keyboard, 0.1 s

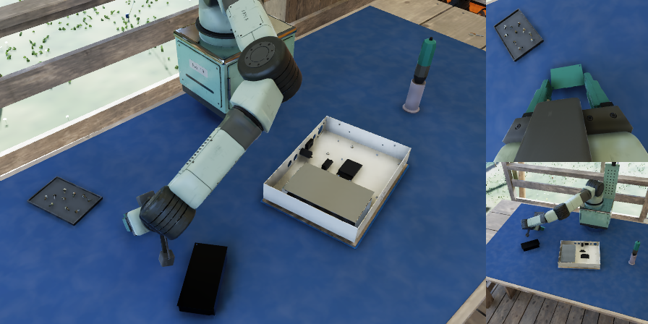R -218 791 688, -39 71 59, 84 1 54, 66. Camera 830, 0 68 74, 100 0 0

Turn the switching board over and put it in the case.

> d4 r6 w1 k1 q1 j2 x9
